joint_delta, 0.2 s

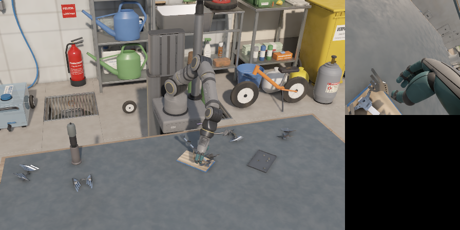R joints -31 39 -36 86 -6 44 49, 572 -21 823, -18 -2 -98, 73 -67 -12, 17, tips 13 24 104, 18 54 105, 3 54 105. Torso joints 430. Base. Camera 1788 -496 1843, -82 23 -52, 26 97 1

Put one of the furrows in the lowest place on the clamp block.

R598439578539593438398501t500500500i500501500m500500500 B500500500
